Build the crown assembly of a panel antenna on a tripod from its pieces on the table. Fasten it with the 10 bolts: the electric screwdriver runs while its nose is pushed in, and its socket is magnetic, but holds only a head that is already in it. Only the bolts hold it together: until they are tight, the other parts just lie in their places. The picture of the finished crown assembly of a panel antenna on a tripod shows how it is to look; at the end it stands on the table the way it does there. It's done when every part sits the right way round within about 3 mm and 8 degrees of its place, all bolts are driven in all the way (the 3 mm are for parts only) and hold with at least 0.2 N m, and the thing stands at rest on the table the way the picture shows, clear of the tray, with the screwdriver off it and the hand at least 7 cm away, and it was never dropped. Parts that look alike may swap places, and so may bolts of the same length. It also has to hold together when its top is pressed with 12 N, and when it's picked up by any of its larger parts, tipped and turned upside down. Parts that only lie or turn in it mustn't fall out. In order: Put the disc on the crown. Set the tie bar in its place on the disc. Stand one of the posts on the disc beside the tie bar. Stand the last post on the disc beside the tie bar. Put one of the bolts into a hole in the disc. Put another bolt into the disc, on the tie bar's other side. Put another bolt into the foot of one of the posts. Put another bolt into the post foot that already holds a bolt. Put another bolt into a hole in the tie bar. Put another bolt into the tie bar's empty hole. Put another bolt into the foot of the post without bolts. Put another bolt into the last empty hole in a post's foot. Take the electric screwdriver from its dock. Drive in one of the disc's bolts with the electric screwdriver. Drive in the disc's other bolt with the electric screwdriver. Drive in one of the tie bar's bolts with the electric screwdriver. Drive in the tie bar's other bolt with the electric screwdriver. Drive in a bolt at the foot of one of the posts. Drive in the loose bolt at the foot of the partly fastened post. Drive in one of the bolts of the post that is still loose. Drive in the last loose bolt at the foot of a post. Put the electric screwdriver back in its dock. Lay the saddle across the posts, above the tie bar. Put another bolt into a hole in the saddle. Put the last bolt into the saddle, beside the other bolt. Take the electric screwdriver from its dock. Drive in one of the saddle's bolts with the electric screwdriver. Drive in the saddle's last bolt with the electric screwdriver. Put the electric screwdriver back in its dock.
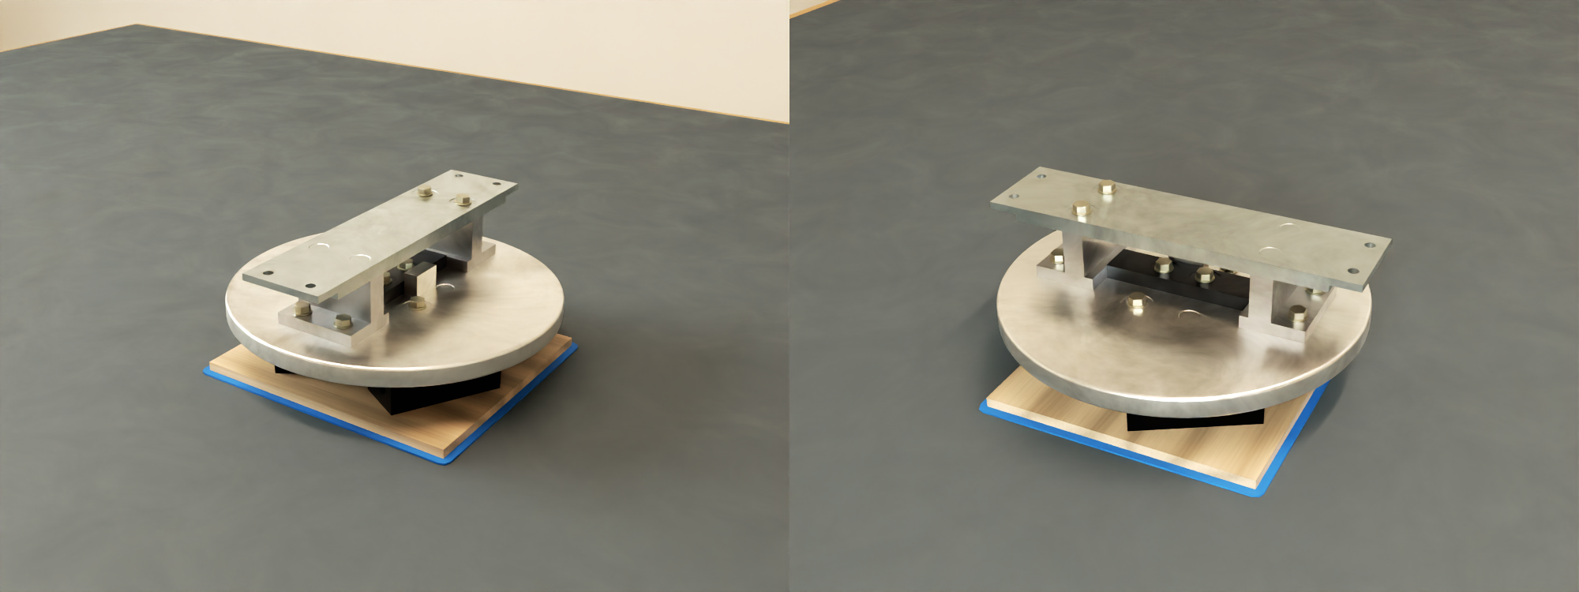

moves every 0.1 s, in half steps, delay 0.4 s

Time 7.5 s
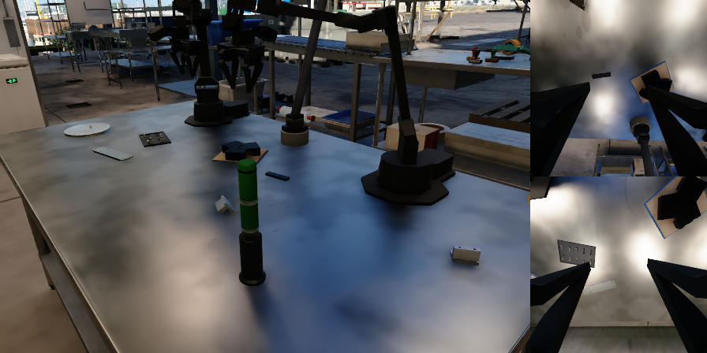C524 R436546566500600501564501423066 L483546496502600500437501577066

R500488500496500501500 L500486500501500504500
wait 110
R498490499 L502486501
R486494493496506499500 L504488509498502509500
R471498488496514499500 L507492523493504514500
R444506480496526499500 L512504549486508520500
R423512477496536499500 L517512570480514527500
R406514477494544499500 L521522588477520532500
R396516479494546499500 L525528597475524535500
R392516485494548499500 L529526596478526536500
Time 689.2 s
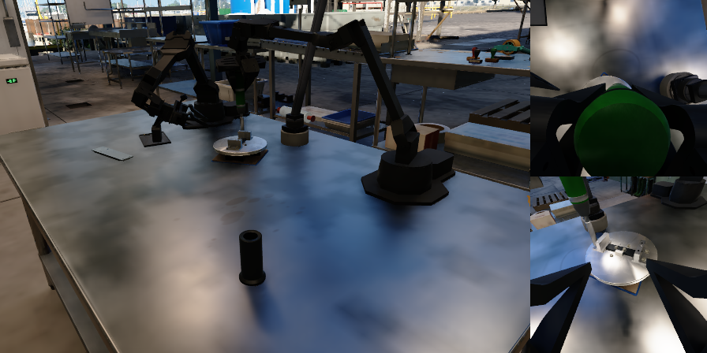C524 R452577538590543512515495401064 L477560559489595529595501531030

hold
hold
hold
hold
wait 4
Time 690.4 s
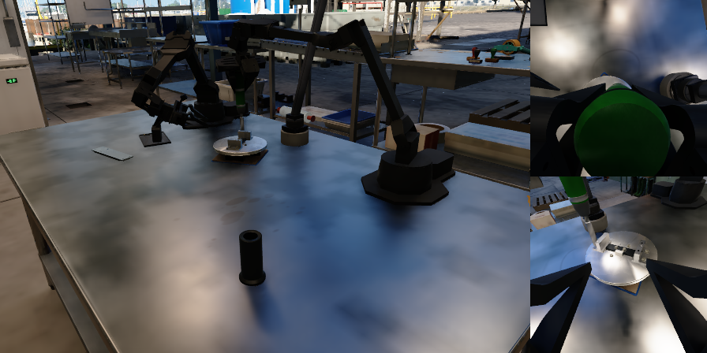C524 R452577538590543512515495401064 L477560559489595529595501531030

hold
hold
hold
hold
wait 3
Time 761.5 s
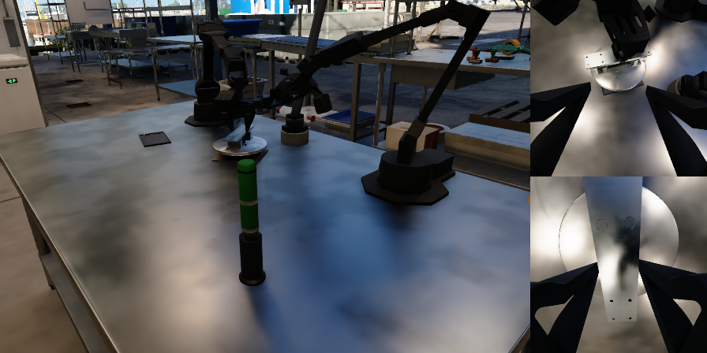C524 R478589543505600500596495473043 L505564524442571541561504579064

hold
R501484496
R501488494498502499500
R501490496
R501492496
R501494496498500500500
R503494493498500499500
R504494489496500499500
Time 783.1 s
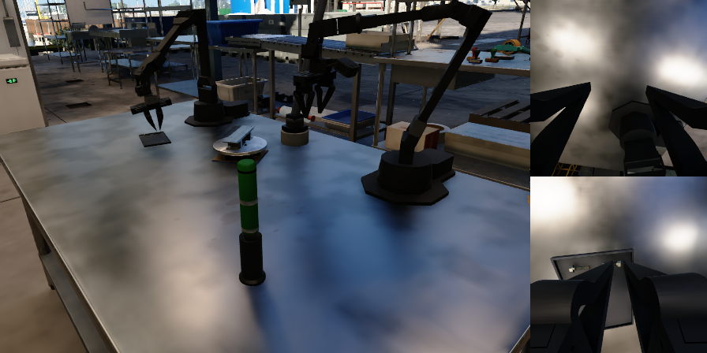C524 R394604607515599502590485540012 L530563496499600496567504574064

R501502498500498500488
hold
hold
hold
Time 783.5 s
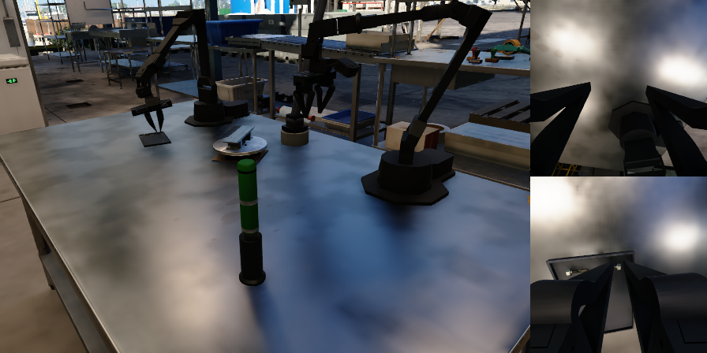C524 R394605608515599502590486540012 L530563496499600496567504574064

hold
hold
hold
hold
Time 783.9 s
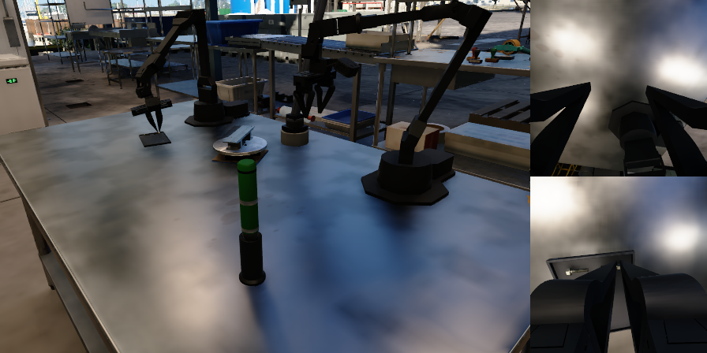C524 R394605607515599502590486540003 L530563496499600496567504574064

hold
hold
R501490494498500500500
R501478485497500503500
R505484485
R507496486499500502500
R504502489
hold
R501502496
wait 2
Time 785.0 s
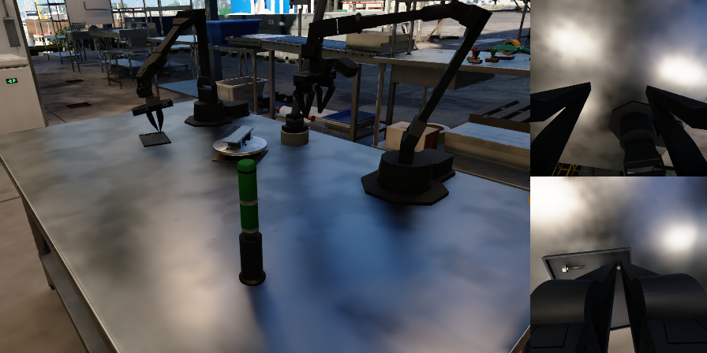C524 R395605607515599503590485540003 L530563496499600496567504574064

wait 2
R501500498498500500514
R501500498498500500509
hold
R500500500500500500500
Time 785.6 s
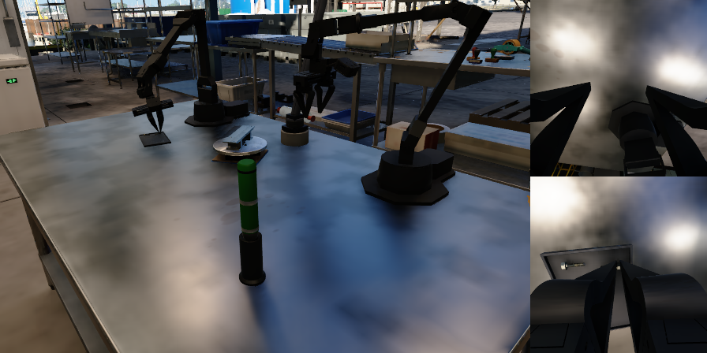C524 R395605606514599502590486540003 L530563496499600496567504574064

R498494499
R495476495499502502500
R490464494497508505500
R488460491497520507500
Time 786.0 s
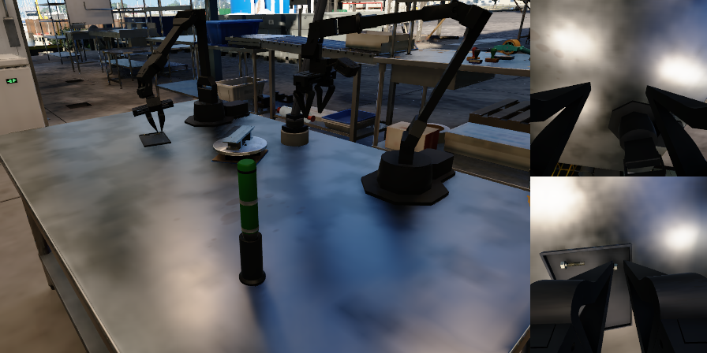C524 R396605606515599502591486540012 L530563496499600496567504574064

R485464487498532509500
R483474488498540511500
R485480489498542511500
R488486491500542508500
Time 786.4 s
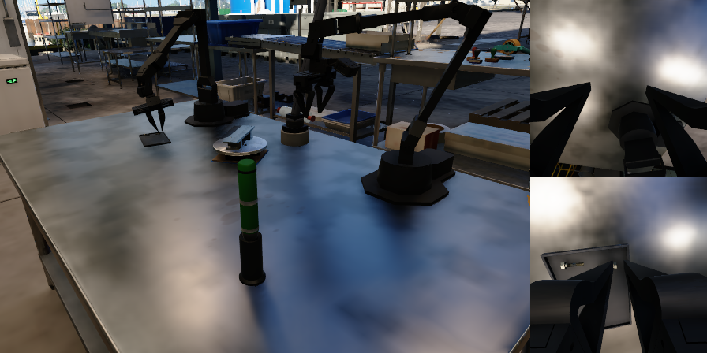C524 R396604606515599503591485538012 L530563496499600496567504574064

R490488494500544508500
R492490494499544506500
R492490494500544508500
R492490494499542506500
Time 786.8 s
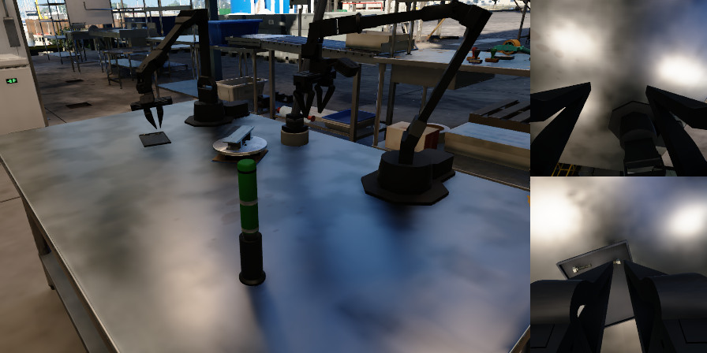C524 R395601606512599501598487515012 L530563496499600496567504574064

R492488494500542508500
R492488494497542507500
R492488494497544507500
R492488494497544507500
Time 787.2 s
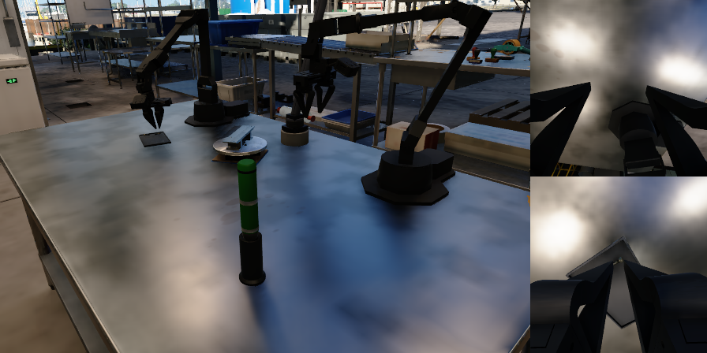C524 R394601605511599501599490488012 L530563496499600496567504574064

R490488494499544506500
R490488494497544507500
R490488492497544507500
R490486492497544507500
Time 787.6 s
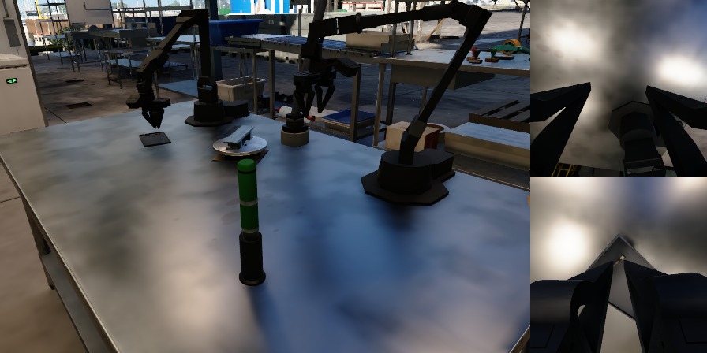C524 R393601605509600500593492463012 L530563496499600496567504574064

R492488494497544507500
R492486492497542507500
R492486492497542507500
R492488492497542507500
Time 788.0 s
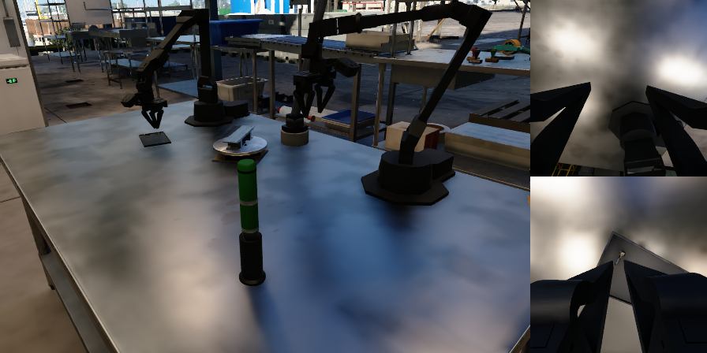C524 R392601605507600499580494440012 L530563496499600496567504574064

R490486492496542507500
R490486492496538507500
R492488494495532505500
hold
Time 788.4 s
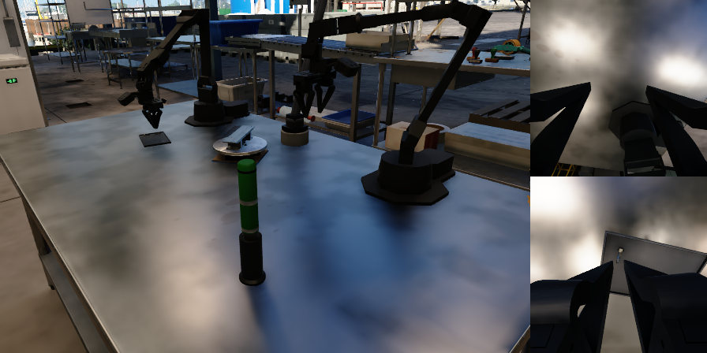C524 R392601604505600498561496421012 L530563496499600496567504574064

hold
hold
R497490497497502503500
hold
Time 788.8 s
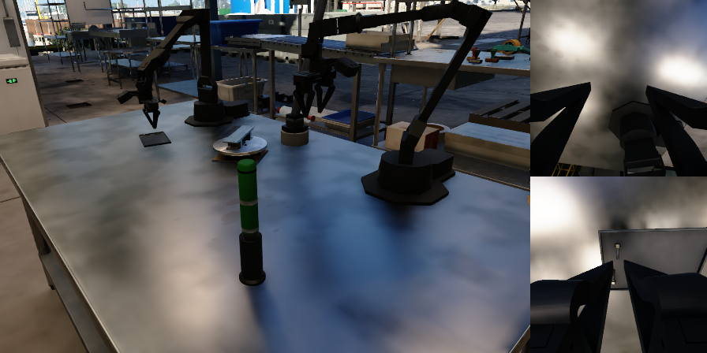C524 R391600604503600497543496410012 L530563496499600496567504574064

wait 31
R497494497497502503500
R500506500498506500500
R503518503498508500500
R503528505500510500500
R501532504
R500528502
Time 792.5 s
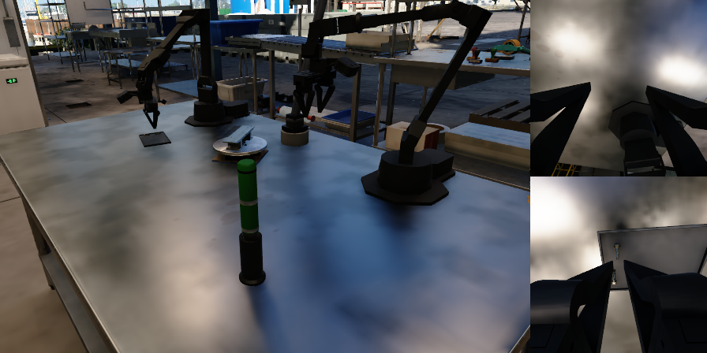C524 R391600604502600497541496409012 L530563496499600496567504574064

R498522500
hold
R498506500
hold
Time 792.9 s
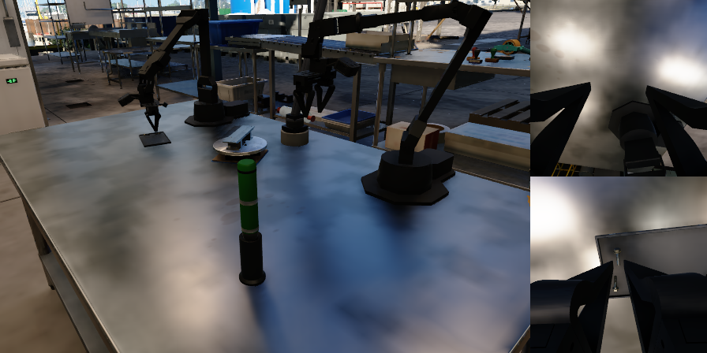C524 R391604604502600497537496407012 L530563496499600496567504574064

hold
R498500499498502500488
hold
hold
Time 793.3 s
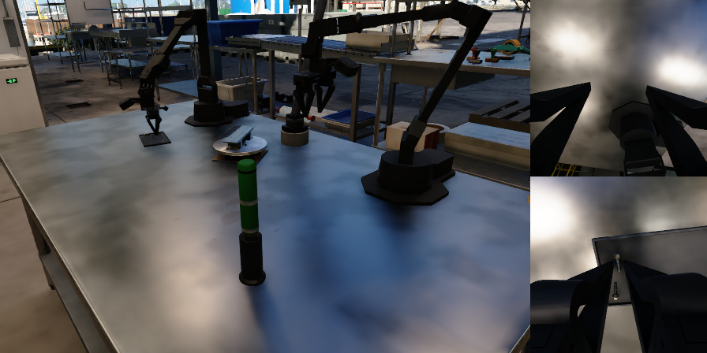C524 R391607605502600497537497407012 L530563496499600496567504574064

hold
hold
hold
hold
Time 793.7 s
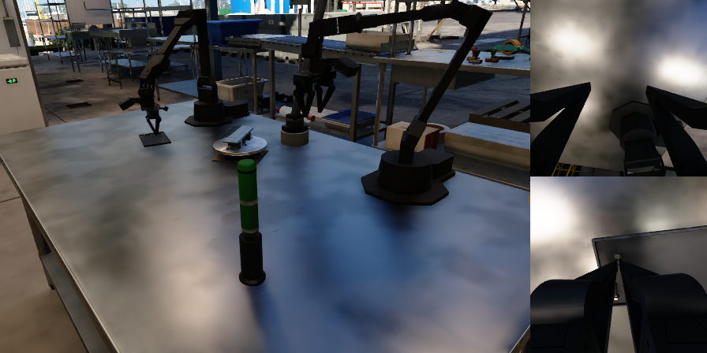C524 R391607605502600497536496407003 L530563496499600496567504574064

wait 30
R497488497 L491486504501498504497
R494468493497500503500 L479480507
R497454480494502499500 L458472514500494502492
R503448460490508494500 L435462522500492502500
R513454435489516486500 L414454527502488501489
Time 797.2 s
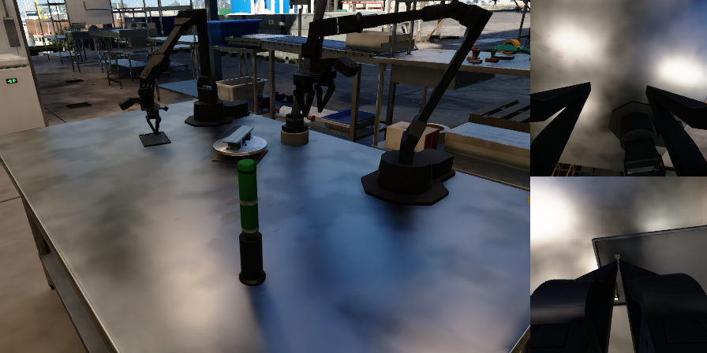C524 R391607605502600497536496407003 L530563496498600496567504574063

R526464410486522477500 L394448531502486501500
R534472393485524471500 L382450532502484501488
R540476384483526465500 L374454534503484503500
R543474379483526465500 L372464532501484504488
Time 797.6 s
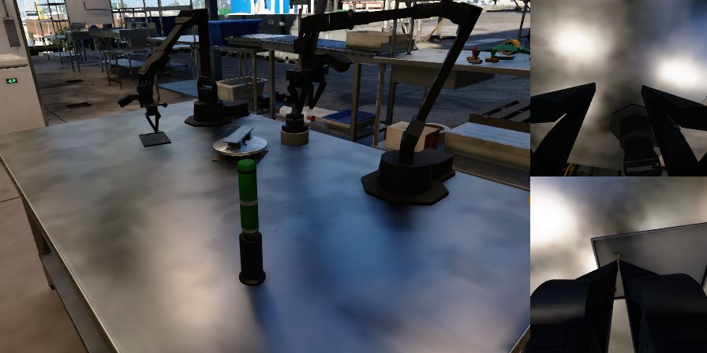C524 R392603603506600496533494406003 L524560498499600496564504576049

R547472376485524462500 L371472529501482504500
R553470376484522461500 L371482527500482502495
R557468377486522460500 L372492524502482501500
R560464379486520458500 L376502521503482503500
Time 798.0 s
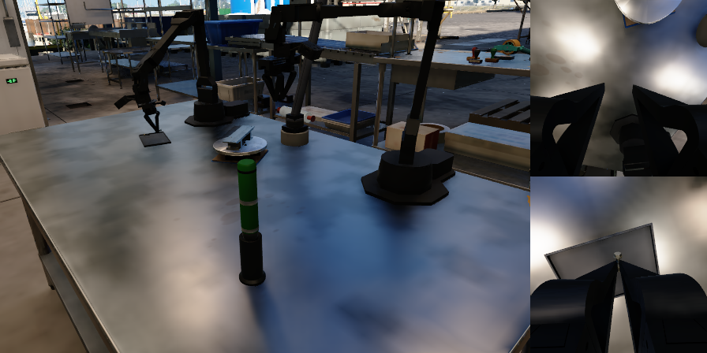C524 R398599587521597487518483403003 L505553503499600496558503581028

R560462381488520458500 L381512520503480503500
R563458384487516456500 L391520516501480504500
R563456386489516455500 L402526513500482502500
R566454390489514455500 L420526509501486504500
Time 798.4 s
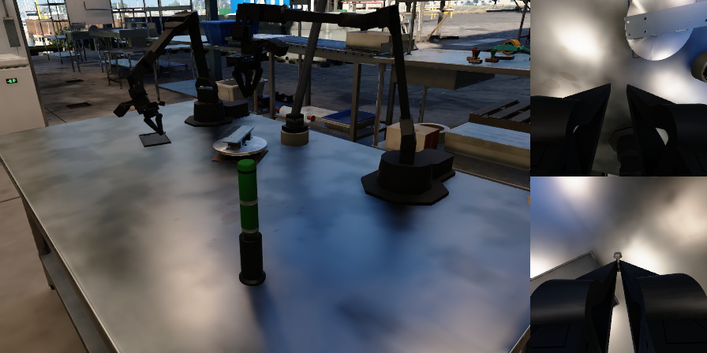C524 R407596569539589477499475403003 L485553508500600496550503587019

R569450393491512455500 L439520504501488504500
R572446397491510455500 L459510500
R573444399491508453500
R572440403491506453500
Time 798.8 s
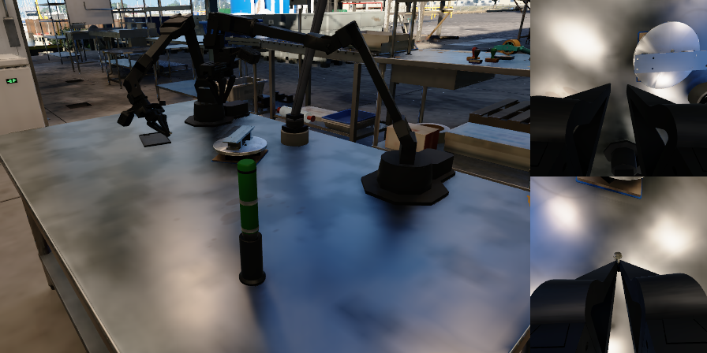C524 R417591551557576469483474405003 L467558511501600496540503591019

R571438409493504452500 L495484497501498504500
R568436414493504452500
R567434420492502450500 L498484499
R567432427492500450500
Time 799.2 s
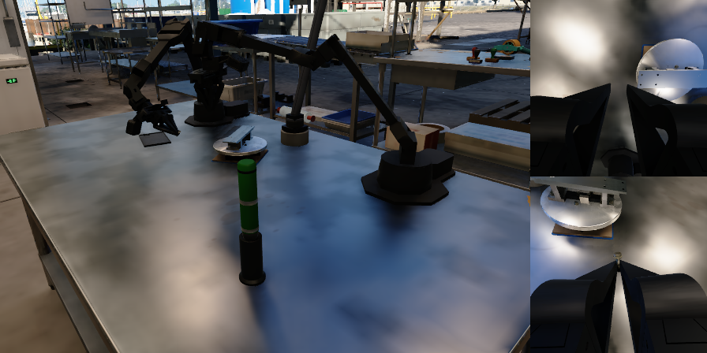C524 R429585536573558463471478407003 L461562511501600496537503593019

R566430431492498450500
R567434435493498454500
R572442440493498463500
R570456450495498472500
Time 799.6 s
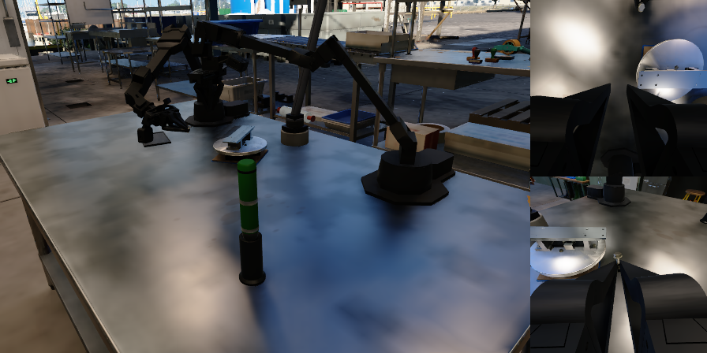C524 R440578523584536461463486408003 L461562511501600496536503593019

R563468462
R545476475496500491500
R523480482
hold
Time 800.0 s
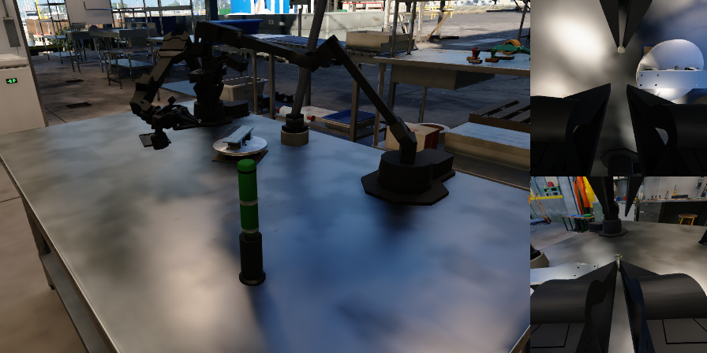C524 R450571513591515461461494408003 L461562511501600496536503593019

hold
R499480494
hold
hold
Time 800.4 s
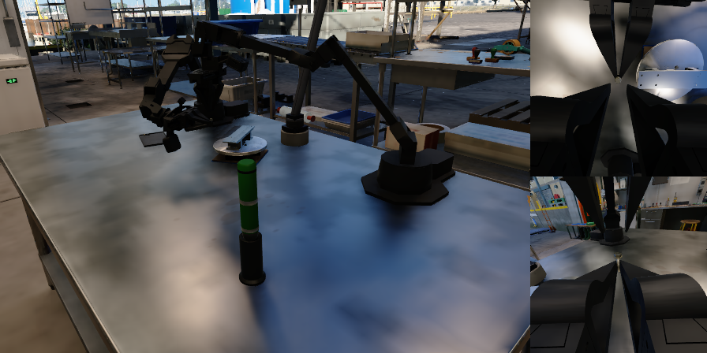C524 R458570510592510462462496407003 L461562511501600496536503593019

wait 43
L500484498
L500480498502500508500
L501484498502500510500
L499490496
L499486496
L499486496
L499484496
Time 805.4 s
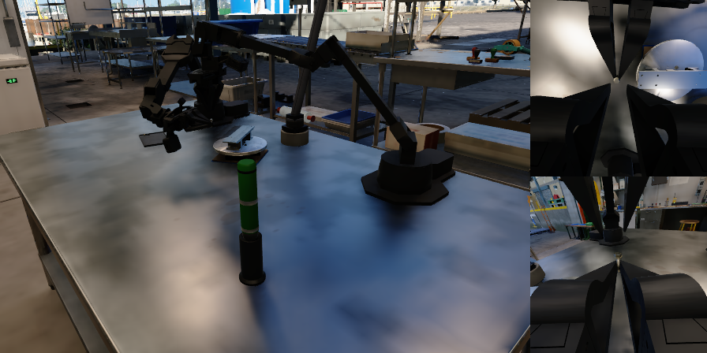C524 R458570510592510462462496408003 L461563511501600496536503593019

L499476496
hold
hold
hold
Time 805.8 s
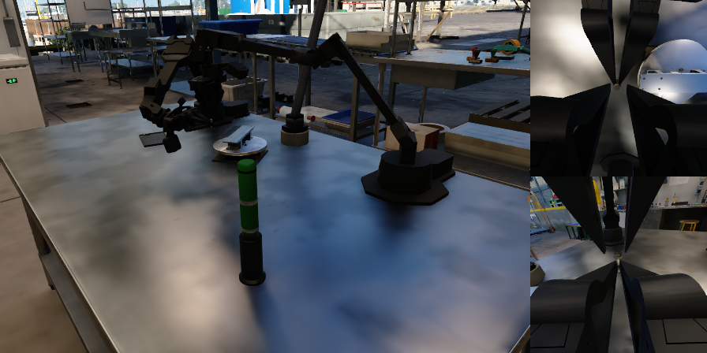C524 R458570510592510462462496408003 L461568511501600496537503593019

hold
hold
hold
hold
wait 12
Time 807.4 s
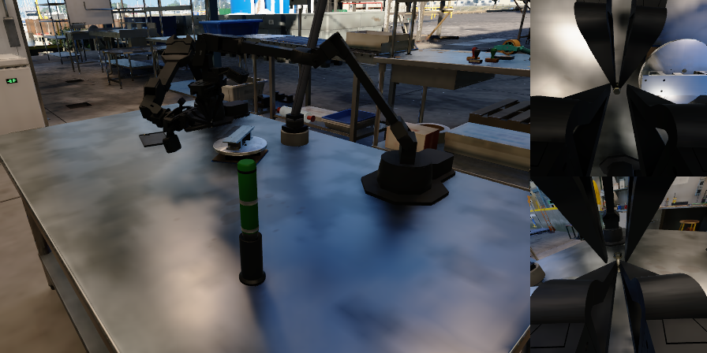C524 R458570510592510462462496408003 L461570511501600496537503593019

hold
hold
hold
hold
L499460496502500510482
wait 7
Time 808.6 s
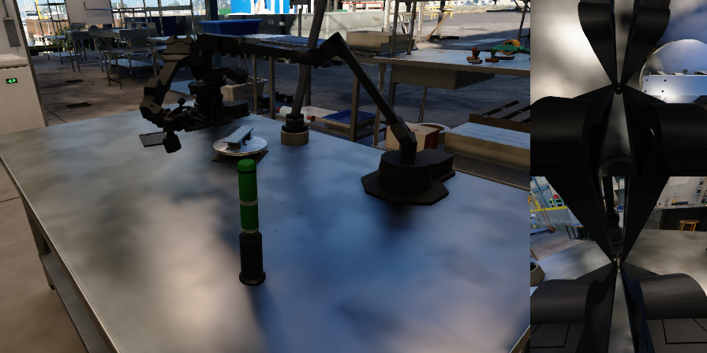C524 R458570510592510462462496408003 L460570510501600496537503593009

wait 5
R499480496494500499514
R499480496494500499513
hold
hold
hold
R490476502 L500460500502500508500
R478468509494500501500 L499462502501500506500
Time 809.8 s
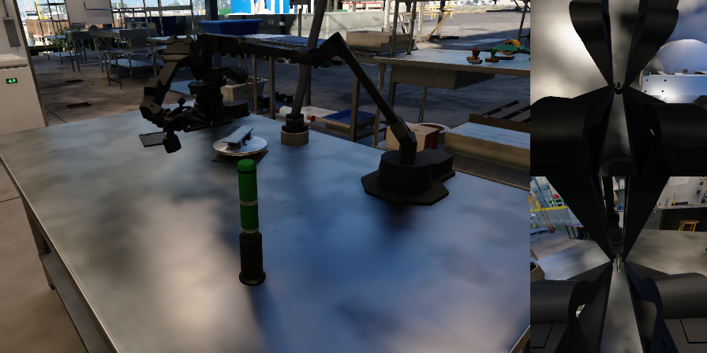C524 R458570510592510462462496408016 L460570510501600496537503593008

R456470521497502503500 L508458515501504506500
R433476530502504508500 L521458536502510508500
R420482537508508517500 L540472563504518509500
R421490541516512523503 L557488585505524511500
R427500546523514527500 L566500589505528511500
R433506549526514531496 L569514582504526509500
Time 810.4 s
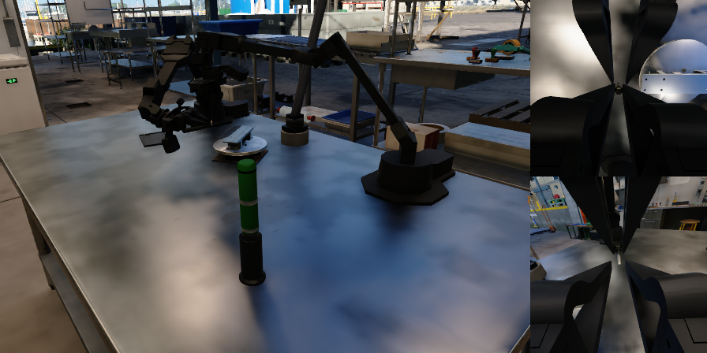C524 R456571511592511462462497407016 L461568510501600496537503593008

R434510553526516533500 L559518560504520507500
R433512557526516533500 L542514539504514509500
R430512562524518533500 L525516521504508507500
R427512567524518533500 L511524510503504503500
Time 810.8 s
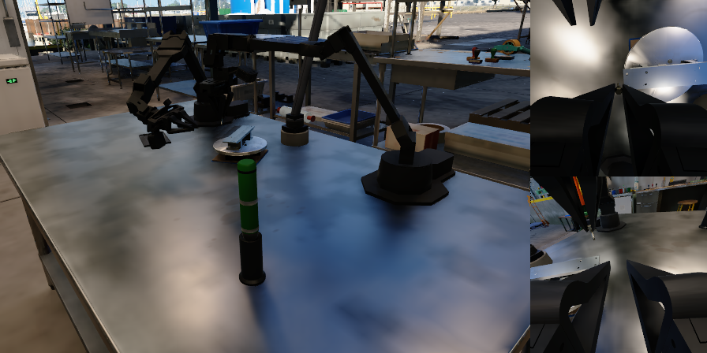C524 R444575517588524459457504410019 L468571521500600496546503589008

R424512571524520533500 L503518503
R423512574524520533503 L500506502
R424512578524520533500
R423512582524520533496
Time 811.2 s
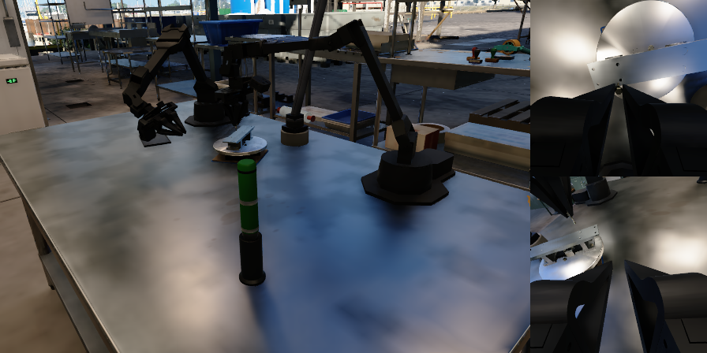C524 R433582526579546459449513415014 L476579529499600496555503584008

R422510586523520536500
R421508591523522536495
R422508595521522536500
R422506597521522536500
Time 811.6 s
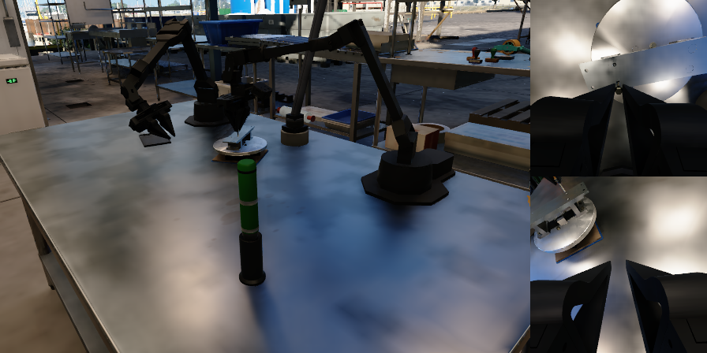C524 R421588538565565461437518424017 L477583530499600496555503583008

R424504602521522538500
R424502606521522538500
R427500610519520539500
R428500612519520539500
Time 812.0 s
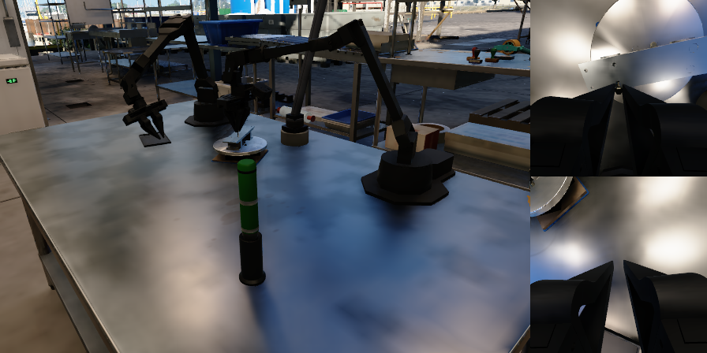C524 R409594553548581467426517435012 L477583530499600496555503583008

R431498615518520541500
R434496619518520541500
R439494615516518541500
R444492610514516540500
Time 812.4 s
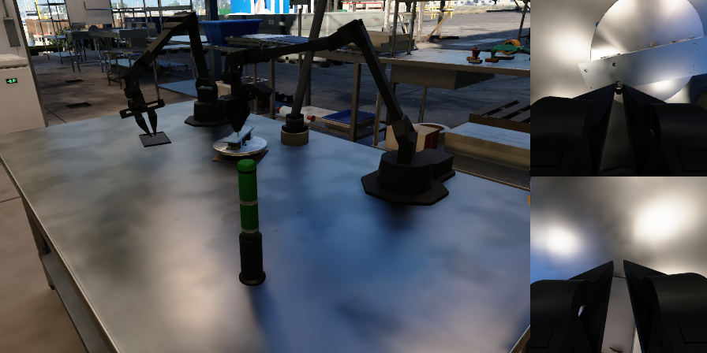C524 R398597570528593475416511447012 L477583530499600496555503583008

R456490591510512535500
R467490569508508527500
R478488544504506518500
hold
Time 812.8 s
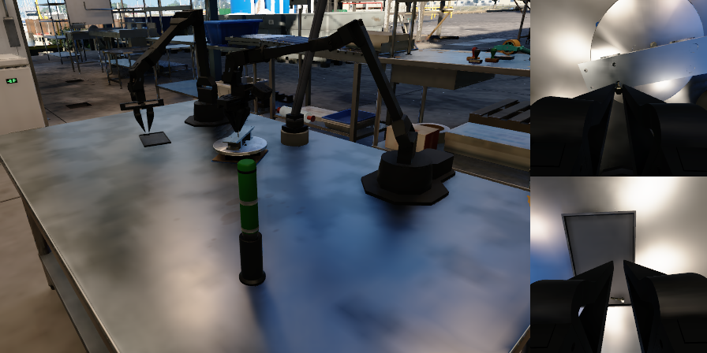C524 R388599589505599484409498458012 L477584530499600496555503583008

R492488508
hold
R496488499497500505500
hold
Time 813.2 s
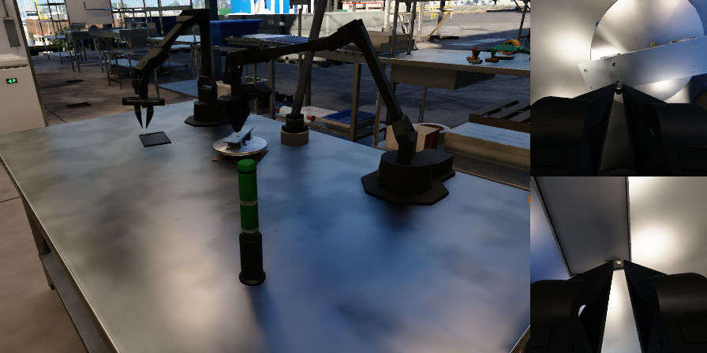C524 R382599602490599491408488463012 L477584530499600496555503583008

hold
hold
hold
hold
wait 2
